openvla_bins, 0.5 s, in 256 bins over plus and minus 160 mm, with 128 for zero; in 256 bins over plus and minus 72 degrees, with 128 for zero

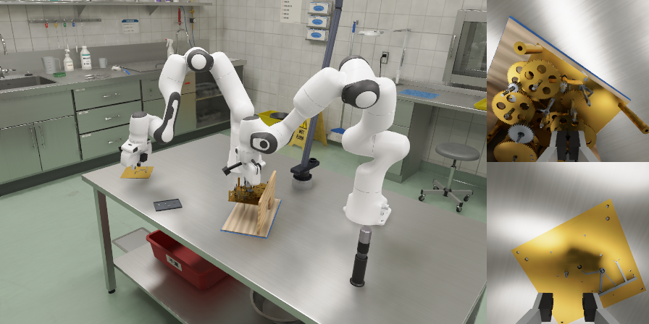R -544 19 2011, -18 87 45, 42 -35 84, 31. L 16 88 1649, -5 92 39, -33 -38 87, 2. Camera 858, 3 -92 -39

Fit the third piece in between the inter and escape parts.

128 128 128 128 128 128 98 128 128 127 128 128 128 0
